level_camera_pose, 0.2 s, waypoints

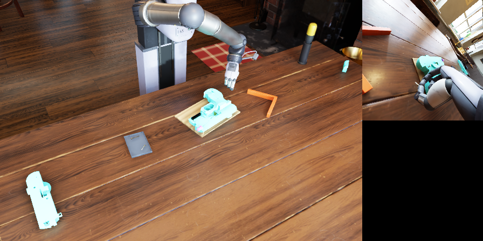R 227 839 1146, 0 100 0, -32 0 -95, 0, tips 15 34 89, 16 45 90, 6 38 53, -8 36 47. Base. Camera 884, 1 67 74, 100 -1 0
R557710537500600500468500405000t500500500i500500500m500500500r500500500 B500500500

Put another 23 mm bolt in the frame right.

R557708537500600500468500405000t500502499i500497499m500499500
